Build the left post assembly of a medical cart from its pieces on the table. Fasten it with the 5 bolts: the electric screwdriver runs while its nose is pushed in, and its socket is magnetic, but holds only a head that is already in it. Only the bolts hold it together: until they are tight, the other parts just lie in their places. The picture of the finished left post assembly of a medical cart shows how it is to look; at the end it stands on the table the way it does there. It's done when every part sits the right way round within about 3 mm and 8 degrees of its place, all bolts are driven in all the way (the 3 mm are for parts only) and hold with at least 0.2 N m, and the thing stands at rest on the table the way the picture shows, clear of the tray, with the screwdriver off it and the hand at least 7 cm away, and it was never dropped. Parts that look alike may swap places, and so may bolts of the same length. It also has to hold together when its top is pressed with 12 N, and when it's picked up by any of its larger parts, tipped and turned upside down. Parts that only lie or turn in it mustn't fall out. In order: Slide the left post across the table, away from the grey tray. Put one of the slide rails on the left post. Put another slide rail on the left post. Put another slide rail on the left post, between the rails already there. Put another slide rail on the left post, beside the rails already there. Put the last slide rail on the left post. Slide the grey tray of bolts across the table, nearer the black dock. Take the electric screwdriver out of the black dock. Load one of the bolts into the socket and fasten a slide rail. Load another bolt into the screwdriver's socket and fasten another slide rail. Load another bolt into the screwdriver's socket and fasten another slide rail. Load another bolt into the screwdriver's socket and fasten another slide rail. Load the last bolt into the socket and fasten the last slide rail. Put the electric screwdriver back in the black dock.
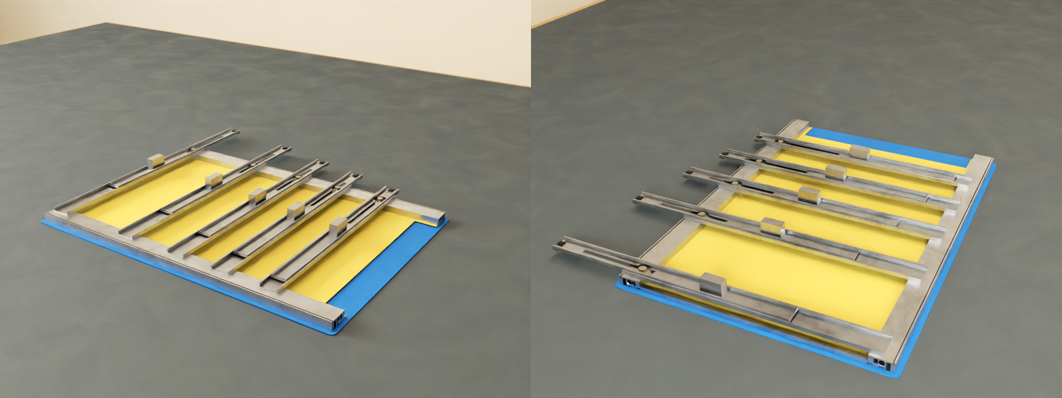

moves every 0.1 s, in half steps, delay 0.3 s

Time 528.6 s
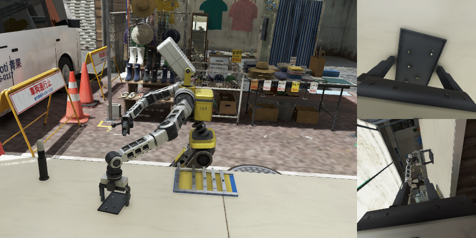C520 R425670665507500400501600500040e449654785 L434707545500600500597500476110e490633586

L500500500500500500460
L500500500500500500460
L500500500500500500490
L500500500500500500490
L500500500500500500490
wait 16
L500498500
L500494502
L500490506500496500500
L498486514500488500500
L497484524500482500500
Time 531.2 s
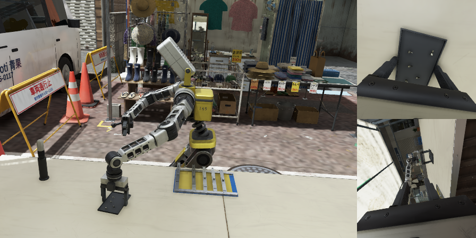C520 R425670665507500400501600500040e449654785 L434707545500600500597500476096e490633586

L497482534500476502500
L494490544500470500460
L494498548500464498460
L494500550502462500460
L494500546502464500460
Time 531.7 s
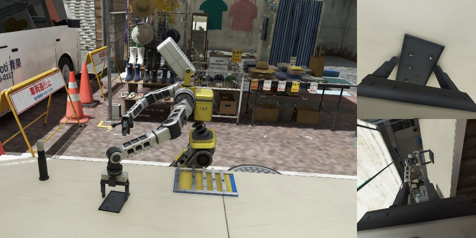C520 R425670665507500400501600500040e449654785 L433704553500600500600500499089e495630585

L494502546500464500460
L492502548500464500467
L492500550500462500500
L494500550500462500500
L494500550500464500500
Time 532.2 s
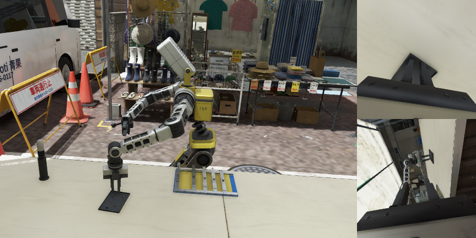C520 R425670665507500400501600500040e449654785 L431704565500600500596500530000e498628584

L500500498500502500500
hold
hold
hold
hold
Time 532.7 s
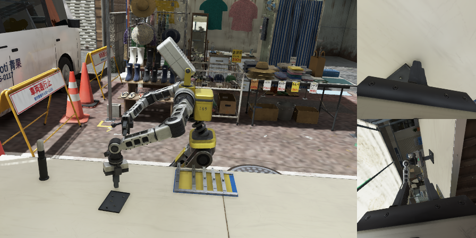C520 R425670665507500400501600500040e449654785 L431704570500600499591500542000e498627584

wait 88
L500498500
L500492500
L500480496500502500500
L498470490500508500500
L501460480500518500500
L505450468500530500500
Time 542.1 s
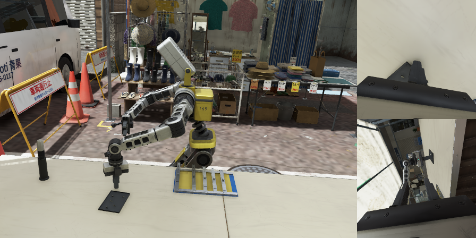C520 R425670665507500400501600500040e449654785 L431702570500600500591500542000e499627584

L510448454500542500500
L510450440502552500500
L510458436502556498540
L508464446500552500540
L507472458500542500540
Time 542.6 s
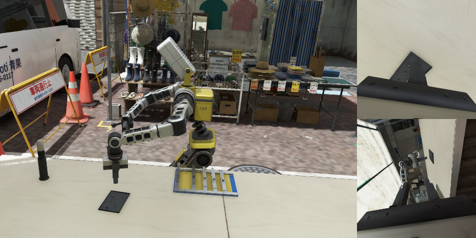C520 R425670666507500400501600500040e449654785 L432691562500600500599501516000e500625584

L509480470498528500540
L507490482498516500540
L504494490500508500535
hold
hold
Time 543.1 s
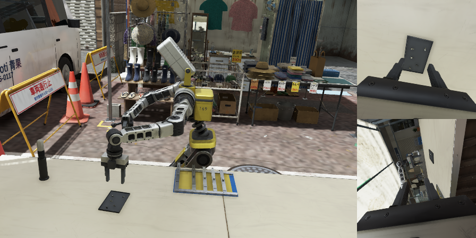C520 R425670665507500400501600500040e449654785 L434683550500600500598500478086e498626584

hold
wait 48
L500502500
L500508498500498500500
L500518496
L498534496500496500500
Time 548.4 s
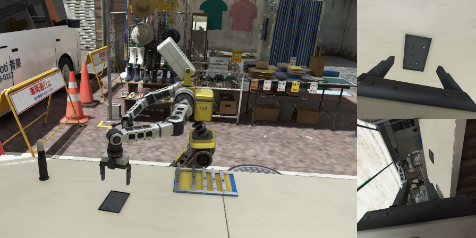C520 R425670665507500400501600500040e449654785 L435683549499600500597501476110e498626584

L498548496500494500500
L496560496500494500500
L494566494498494500500
L494560494498494500500
L498548496500496500500
